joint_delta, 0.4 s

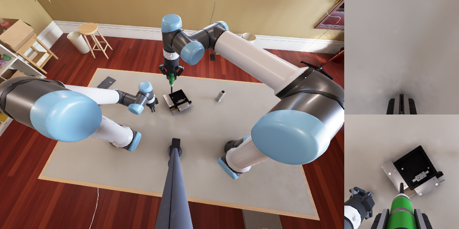R joints 44 11 83 95 91 44, 388 70 319, 3 0 -100, 0 -100 0, 31. L joints 15 -4 150 145 90 131, 305 213 25, 0 0 -100, 90 44 0, 2. Camera -100 7 842, 42 5 -91, 12 -99 0

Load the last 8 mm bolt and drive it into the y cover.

R501501496497500501469 L500487496483500500499
